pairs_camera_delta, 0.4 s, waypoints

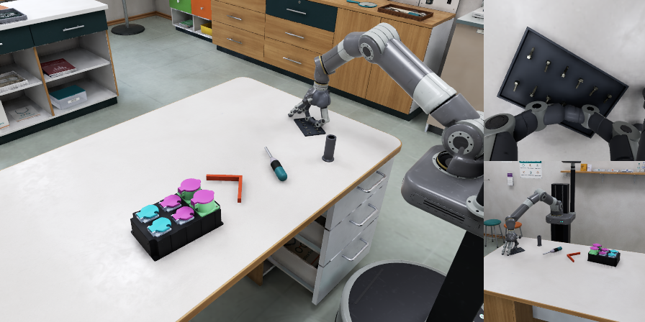R 320 -167 1836, -8 82 57, -64 -48 60, 0, tips 0 -11 157, 30 113 166, 0 6 160, -30 113 166. Base. Camera 915, 1 -82 -57

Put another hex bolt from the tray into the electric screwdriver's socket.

position x=+1 y=-8 z=-6 rotation rx=+0.1 ry=+0.0 rz=+0.0 thumb thumb_x=+0 thumb_y=+1 thumb_z=-1 index index_x=+0 index_y=+0 index_z=+0 middle middle_x=+0 middle_y=-4 middle_z=-2 ring ring_x=+0 ring_y=-1 ring_z=+0
